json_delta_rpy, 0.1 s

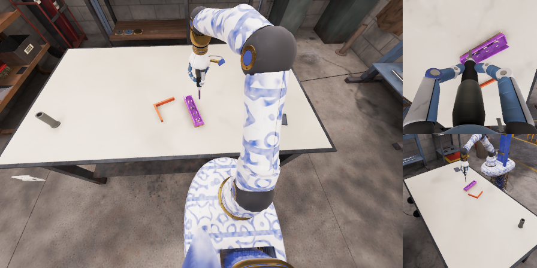R 573 129 205, 5 3 -100, -71 71 -1, 22, tips 0 -19 146, 17 8 146, -16 10 147. Base. Camera 6 148 700, 48 -2 -88, -5 -100 0

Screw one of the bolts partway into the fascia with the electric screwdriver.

{"arm": {"position": {"x": 2.0, "y": 13.0, "z": -4.1}, "grip": 0.05}}
